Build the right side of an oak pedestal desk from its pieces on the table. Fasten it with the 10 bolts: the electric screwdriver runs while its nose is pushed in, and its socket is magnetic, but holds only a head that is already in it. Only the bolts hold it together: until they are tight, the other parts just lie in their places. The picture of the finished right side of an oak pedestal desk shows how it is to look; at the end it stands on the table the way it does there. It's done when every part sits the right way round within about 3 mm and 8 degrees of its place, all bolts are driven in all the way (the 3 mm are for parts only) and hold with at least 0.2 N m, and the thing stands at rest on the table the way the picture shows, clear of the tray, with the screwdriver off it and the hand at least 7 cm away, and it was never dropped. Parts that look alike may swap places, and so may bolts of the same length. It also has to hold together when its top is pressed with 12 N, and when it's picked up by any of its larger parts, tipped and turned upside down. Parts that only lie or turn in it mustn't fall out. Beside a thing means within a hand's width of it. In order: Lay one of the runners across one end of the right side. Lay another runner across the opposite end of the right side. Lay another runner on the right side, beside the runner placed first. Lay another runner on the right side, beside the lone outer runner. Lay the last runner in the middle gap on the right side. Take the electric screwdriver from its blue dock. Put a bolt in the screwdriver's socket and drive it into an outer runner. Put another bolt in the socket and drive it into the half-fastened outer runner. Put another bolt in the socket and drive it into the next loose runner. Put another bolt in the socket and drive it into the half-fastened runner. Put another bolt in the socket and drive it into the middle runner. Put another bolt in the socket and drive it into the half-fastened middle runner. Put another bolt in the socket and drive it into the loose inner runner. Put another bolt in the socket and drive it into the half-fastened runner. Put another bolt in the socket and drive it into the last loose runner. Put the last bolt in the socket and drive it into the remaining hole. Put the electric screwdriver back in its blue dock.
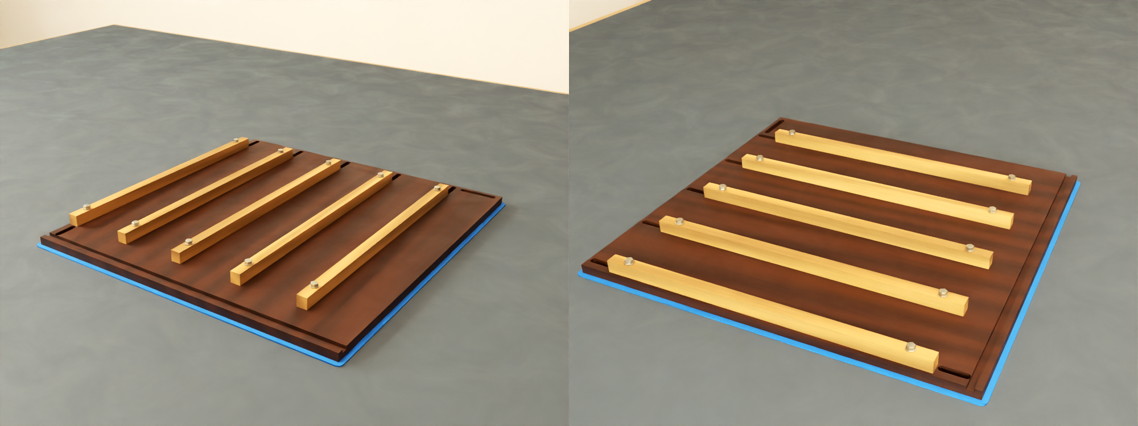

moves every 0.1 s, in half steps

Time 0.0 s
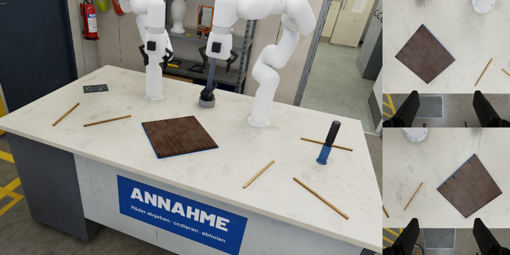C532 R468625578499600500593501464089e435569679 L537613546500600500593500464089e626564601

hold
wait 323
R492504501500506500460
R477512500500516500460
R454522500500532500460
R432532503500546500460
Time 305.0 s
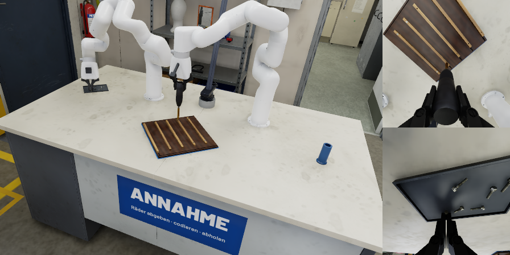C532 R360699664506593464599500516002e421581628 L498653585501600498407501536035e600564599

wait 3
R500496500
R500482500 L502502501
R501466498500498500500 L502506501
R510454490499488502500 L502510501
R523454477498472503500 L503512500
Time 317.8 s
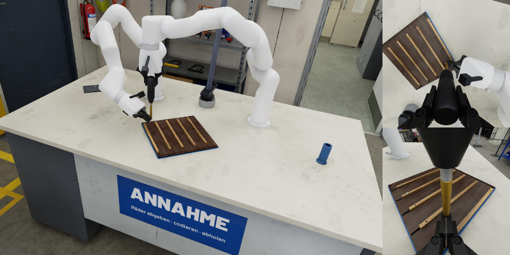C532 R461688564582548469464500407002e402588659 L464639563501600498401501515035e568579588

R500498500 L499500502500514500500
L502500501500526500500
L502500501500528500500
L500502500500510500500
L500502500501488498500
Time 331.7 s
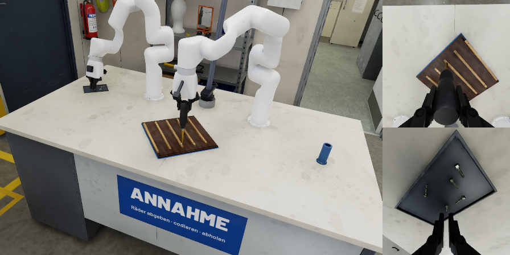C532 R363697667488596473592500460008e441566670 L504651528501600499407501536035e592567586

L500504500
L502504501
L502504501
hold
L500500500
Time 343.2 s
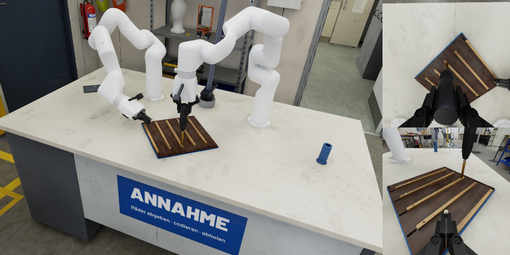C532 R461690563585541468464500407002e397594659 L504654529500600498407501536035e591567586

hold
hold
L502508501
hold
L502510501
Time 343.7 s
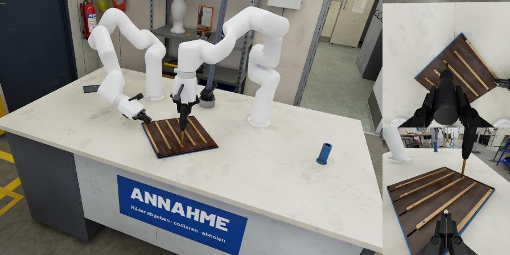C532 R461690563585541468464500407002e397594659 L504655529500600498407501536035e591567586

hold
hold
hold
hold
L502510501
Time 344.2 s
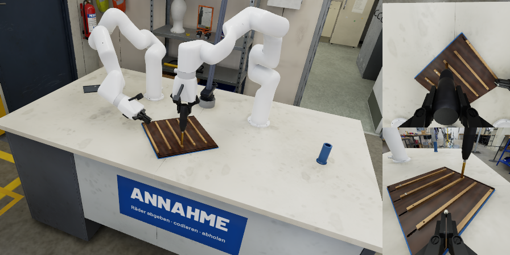C532 R461690563585541468464500407002e397594659 L504655529500600498407501536035e591567586

hold
hold
hold
hold
L502510501
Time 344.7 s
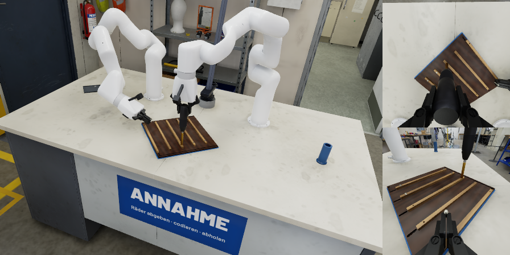C532 R461690563585541468464500407002e397594659 L504655529500600498407501536035e591568586

hold
hold
L500510503
hold
hold
hold
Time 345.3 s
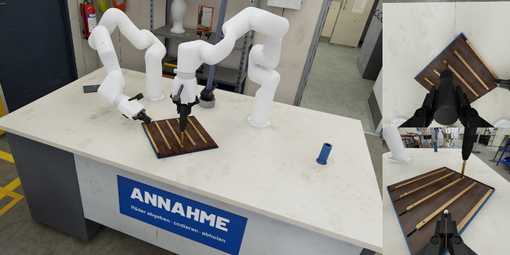C532 R461690563585541468464500407002e397594659 L504655529501600498407501536035e591568586

hold
hold
L502510501
hold
hold
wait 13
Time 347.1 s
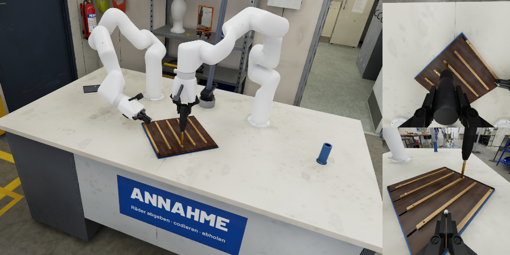C532 R461690563585541468464500407002e397594659 L504655529501600498407501536035e591568586

L502502501
L502490501
L500478500
L499466502
L487454507
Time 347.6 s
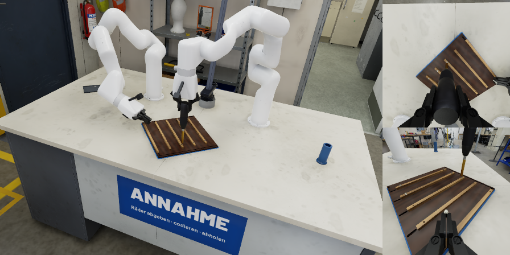C532 R461690563585541468464500407002e397594659 L504651529501600499407502536035e592567586

L475458516500498500500
L460466532500496500500
L448472543499494502500
L437472555499494502500
L433472559500494500500
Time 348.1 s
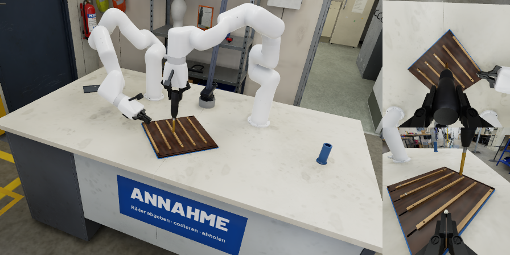C532 R461690563585541468464500407002e397594659 L492643540501600499405501532035e588569586

L432472561500494500500
L433472557500492500500
L433470557499492502500
L432470554500494500500
L436474552500494500500
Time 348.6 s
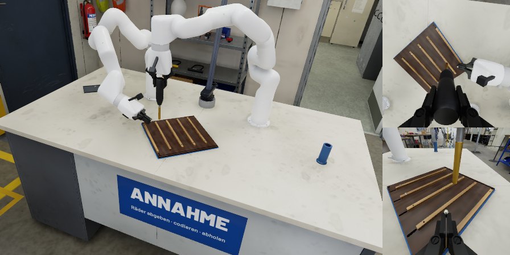C532 R461690563585541468464500407002e397594659 L474636555501600499403501525035e577574585

L443480547500494500500
L454482535
L469486527500498500500
L483490515500498500500
L492494507
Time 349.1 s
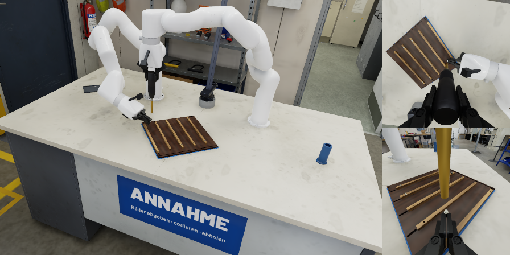C532 R461690563585541468464500407002e398594659 L465633562501600499403502522035e568580586

hold
hold
hold
L500498500
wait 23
L500502500
L498512499
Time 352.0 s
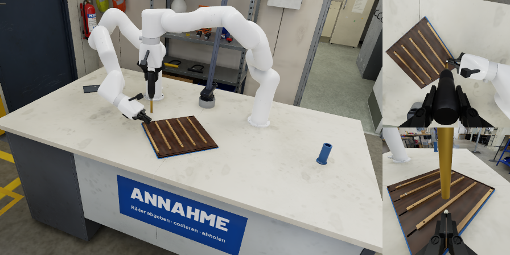C532 R461690563585541468464500407002e397594659 L465633562501600499403501522035e567580586

L500524497
L498530499
L498530499
L499520502
R500498500 L500512500
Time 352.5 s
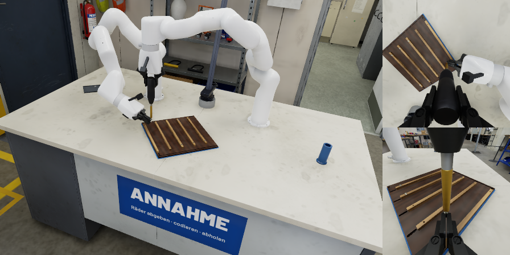C532 R461690563585541468464500407002e397594659 L464640562501600499403502522035e568580585

L500504500
L500502500500496500500
L500502500500484500500
L500498500500482500500
L500498500500500500500
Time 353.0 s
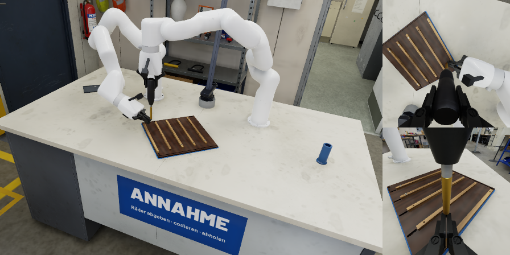C532 R461690563585541468464500407002e398594659 L464641562501600499401501514035e568580585

L499498502500520500500
L499498502500530500500
L500500500500522500500
L500500500500500500500
L500500500500484500500
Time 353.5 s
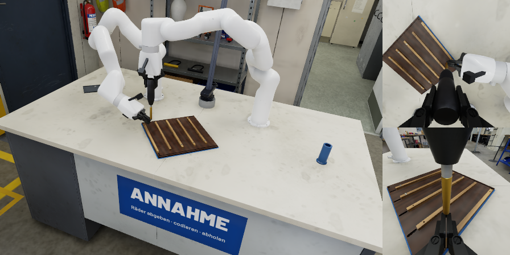C532 R461690563585541467464500407002e398594659 L464641562501600499405501530035e568580585

L499500502500486500500
hold
hold
hold
L500498500
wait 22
R500500500500500500514
R500500500500500500503
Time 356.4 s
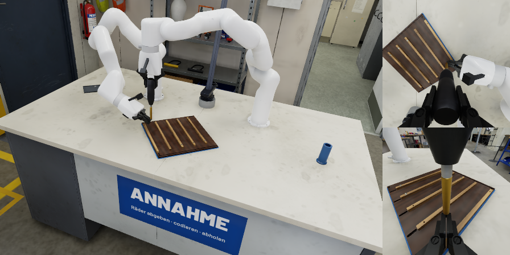C532 R461690563585541468464500407002e398594659 L464641562501600499402501522035e568580585

hold
R489496504
R474488510
R453482521511506499500
R436478536525512497500e549444528
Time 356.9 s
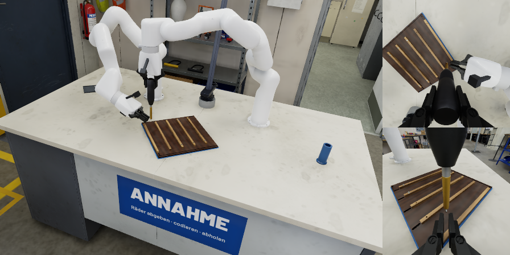C532 R457688565585542467464501407008e400591663 L464642562501600499402501522035e568580585

R437484545542522495500 L508500506499502502500
R453494547553530494500 L517502514499504502500
R465500548561536494500 L532504527500506500500
R463502547561538494500e581442487 L544508537500508500500
R462502549562540492500 L552510544500510500500
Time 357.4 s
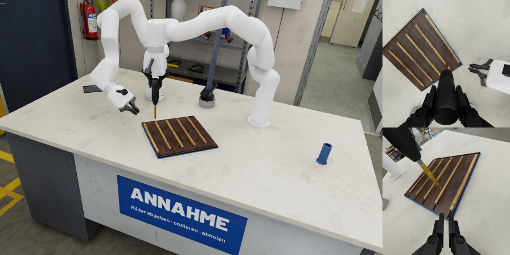C532 R443686577578553467443540428008e420574664 L469643566501600499403501525035e575574588

R459502549559542493500 L554510545500512500500
R462502549556544493500e591462465 L552510541500510497500
R465502551555546495500 L547508537501510498500
R462502549552548495500 L535506530500508500500
R460502548551548494500 L524502518
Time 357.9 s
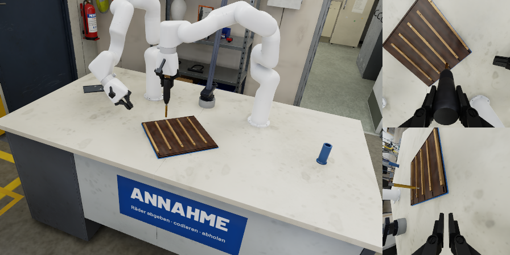C532 R432687591567567468428569493008e446564653 L483646577500600499406501535035e587568594

R460502548551550494500e572500450 L511500511500502500500
R463502547548552494500 L505498504
R463502547545554495500
R459502549545556495500
R459500549544558496500
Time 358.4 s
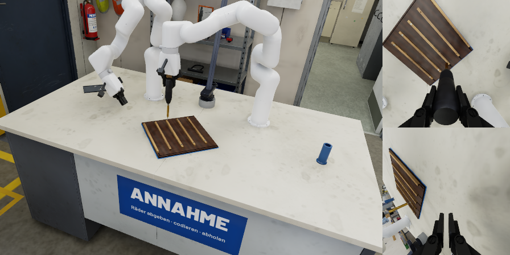C532 R423687603556577470441563550008e463566640 L485646579500600499407501536035e589567594

R461500550541560496500
R462500549539560495500e530516468
R462500549537562496500
R462500549535562497500
R463502547532564497500
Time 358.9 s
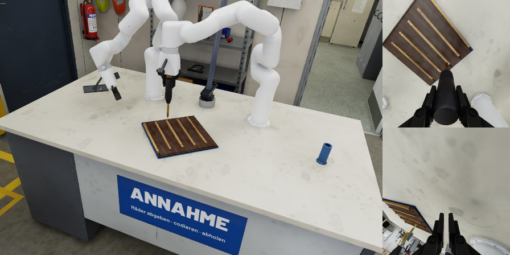C532 R411687617541587472491535593008e472571630 L484646579500600499407501536035e589567594

R460502548531566499500
R461502546527566498500e505516471
R460502548527566498500
R461504550524568499500
R460502548521568499500
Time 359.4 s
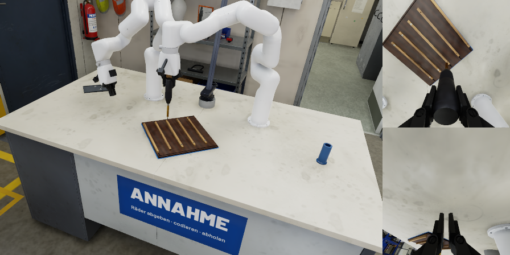C532 R401688630526593474549510586008e473575621 L484646579500600499407501536035e589567594

R462502549520570500500
R460500548517568501500
R462500549514570501500
R459500549512572501500e478510480
R461500550510570500500
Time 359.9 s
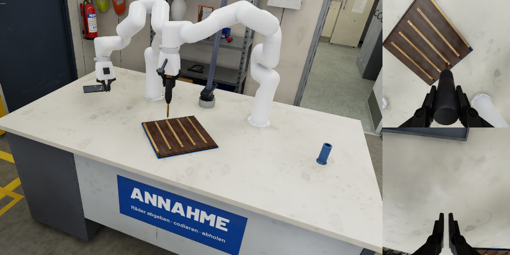C532 R392688642511596476589501545008e468580614 L484646579500600499407501536035e589567594

R459500552509572502500
R458498551508572503500
R463500547503570502500
R460500548499572504500
R460500548498574506500
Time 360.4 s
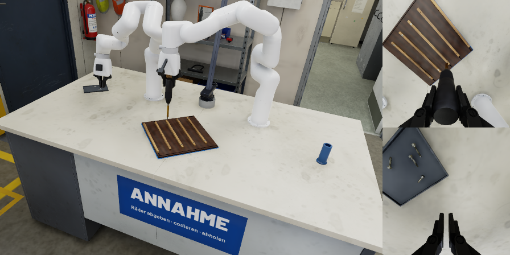C532 R380688656493598479596501473008e459582610 L484646579500600499407501536035e589567594

R460500548496572505500
R460500548495570503500
R464502543492564504500
R470514535493552505500
R482534524495534503500
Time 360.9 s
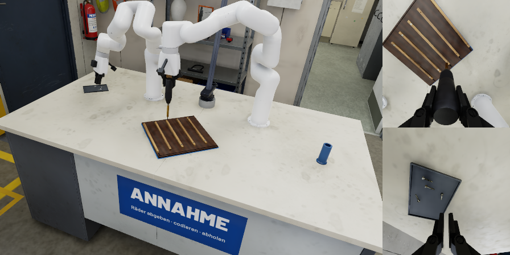C532 R371688667479596482566500425008e448582611 L484646579500600499407501536035e589567594

R489540511498518503500
R496536505499508502500
R500524500
hold
hold
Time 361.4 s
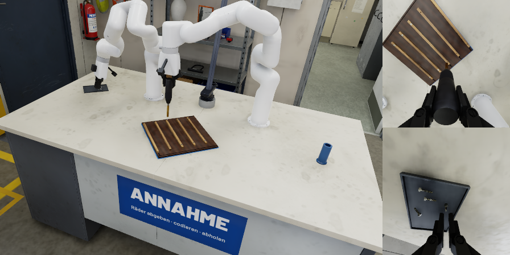C532 R369697670476596483556499417008e441582613 L484646579500600499407501536035e589567594

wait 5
L500498500
hold
hold
hold
L499500502
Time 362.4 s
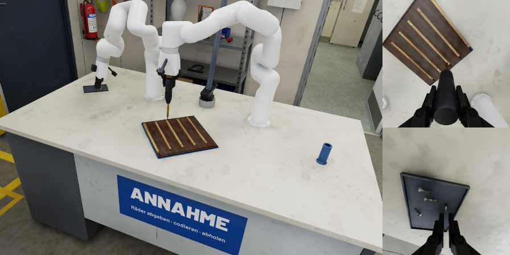C532 R369696670476596483556500417008e441582613 L484646579500600499407501536035e589567594

L499502502
L499504502
L499504502
L499506502
L499508502
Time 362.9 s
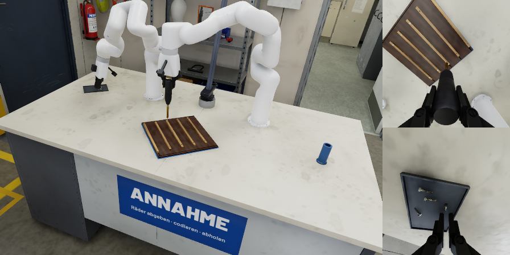C532 R369696670476596483556500417008e441582613 L484648579500600499407501536035e588567594

L500506500
L501504498
L501504498
hold
L502502501
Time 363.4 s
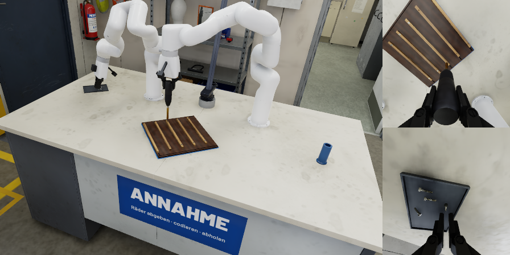C532 R369696670476596483556500417008e441582613 L484650579500600499407501536035e588567594

hold
L500500503
hold
L500502500
L500504500
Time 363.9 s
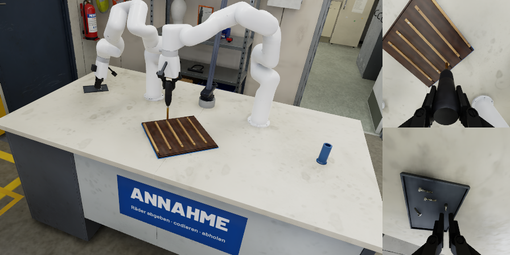C532 R369696670476596483556500417008e441582613 L484650579500600498407501536035e588567594

L500506500
L500498500
hold
hold
hold
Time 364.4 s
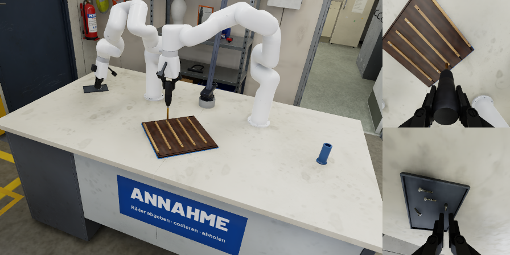C532 R369696670476596483556500417008e441582613 L484650579500600499407501536035e588567594

hold
hold
hold
hold
hold
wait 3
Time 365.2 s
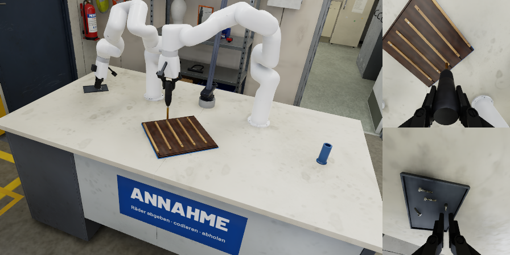C532 R369696670476596483556500417008e441582613 L484650579500600499407501536035e588567594

hold
hold
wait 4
L499500502
L499502502
L499504502
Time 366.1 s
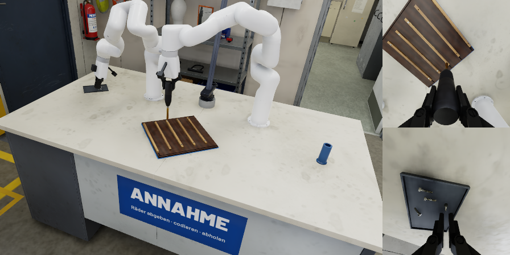C532 R369696670476596483556500417008e441582613 L484651579501600499407501536035e588567594

L500504500
L500506500
L500504500
L500502500
L500500500
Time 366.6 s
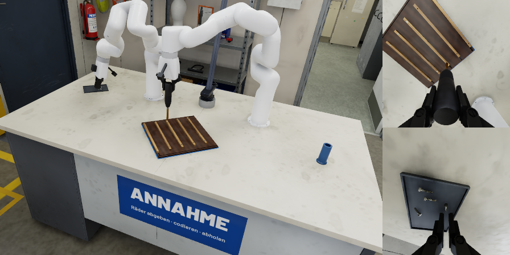C532 R369696670476596483556500417008e441582613 L484652579500600499407501536035e587567594

L500502500
L500502500
L500502500
L499502502
L500504500
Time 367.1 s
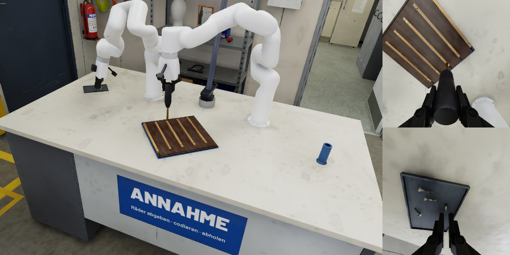C532 R369696670476596483556500417008e441582613 L484653579501600498407501536035e587568594

hold
L500498500
hold
hold
hold
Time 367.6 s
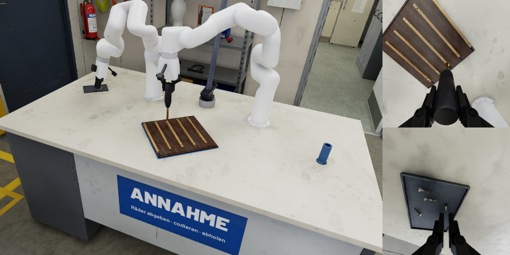C532 R369696670476596483556500417008e441582613 L484653579501600498407501536035e587568594

hold
hold
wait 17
R502504501500504500500 L502498501
R503510505500510500500
R503514505500510500500 L502498501
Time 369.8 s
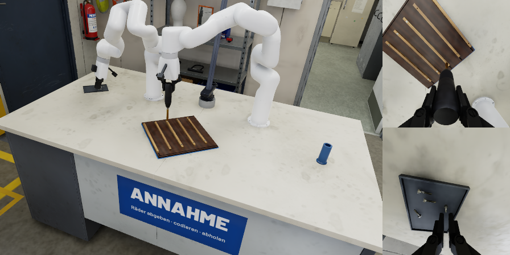C532 R369697670476596484555500416008e440582613 L484653579500600498407501536035e587567594

R502514501
R501508498 L499498502
R500502500500500500492 L497498500
L498498499
L500498497
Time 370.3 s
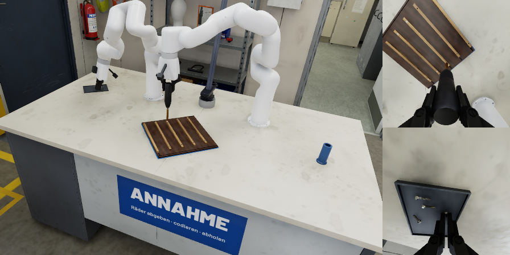C532 R369699670475596484552500414003e439583613 L484653579501600498407501536035e587568594

hold
L501496498
L503498500
L500498500
L500500500
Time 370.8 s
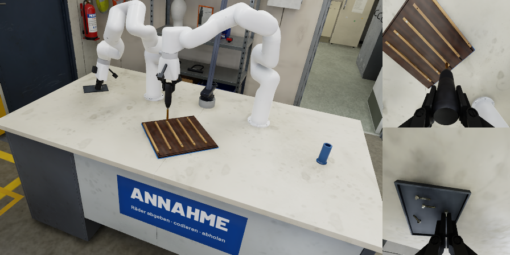C532 R369699670475596484552499414002e439583613 L484653579500600499407501536035e587567594

hold
hold
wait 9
R500492500 L500500500
R500474500 L502504501
R504458495501492498500 L502508501
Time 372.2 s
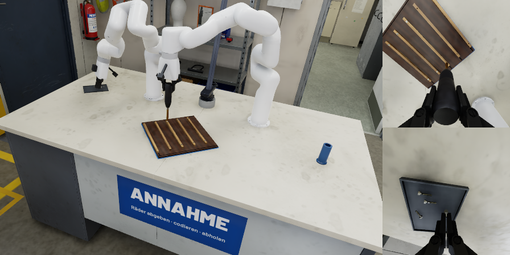C532 R369695670475596485552500415002e441582613 L484653579500600499407501536035e587567594

R510450487504480498500 L503512502
R518460476505464497500 L504512501
R527478463507446495500 L504510501
R533490455507434495500
R534494453507428495500
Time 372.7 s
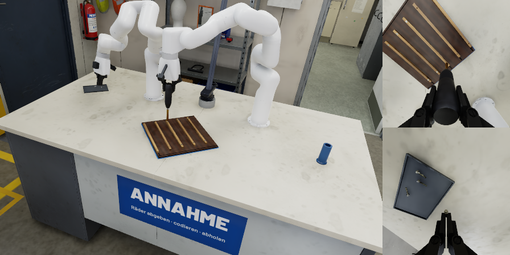C532 R376688662485597481584502446002e454582611 L484653579500600498407500536035e588567594

R535496452504426495500 L504510501
R537498450502428494500
R538498451501430496500
R538498451500428497500
R540500452494428498500
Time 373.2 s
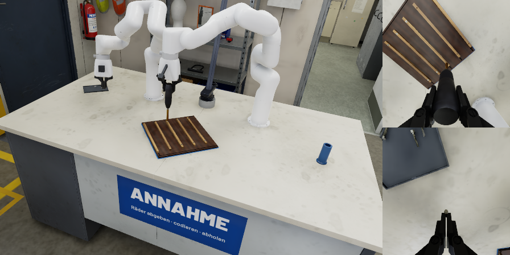C532 R386687649502598479599500511002e465581612 L484653579500600498407500536035e588567594

R540500452492428497500
R540500452491430498500 L502510501
R539498450488428499500
R540500452486430499500
R535498452484432498500
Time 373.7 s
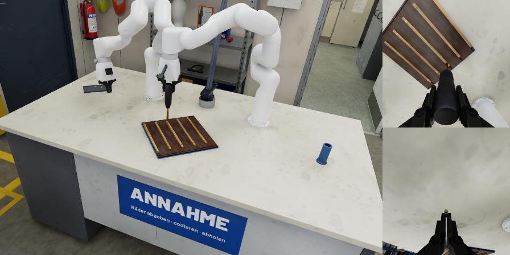C532 R396687636518595476572504569002e472578617 L484654579500600498407500536035e588567594

R535498452483430499500 L504510501
R537498453480432500500
R541500454476432501500
R541500454474432500500e498478539
R543502452472432501500
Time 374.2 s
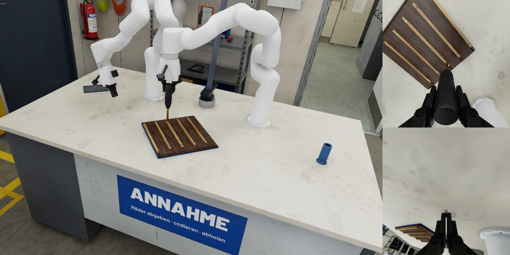C532 R407687624534590473517522596002e474573625 L484654579500600498407500536035e588567594

R538502451470436502500 L502510501
R539500450468436503500
R539496450468436503500
R538496451465438503500 L503510502
R537498453462440503500
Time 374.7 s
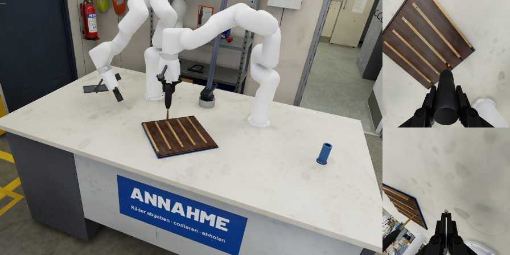C532 R417687610549583471462549578002e470569634 L484654579500600498407500536035e588567594

R540500452459440504500e461480543
R538500451459442504500 L503510500
R538498451456444504500
R539496450454446504500
R540496452452446506500
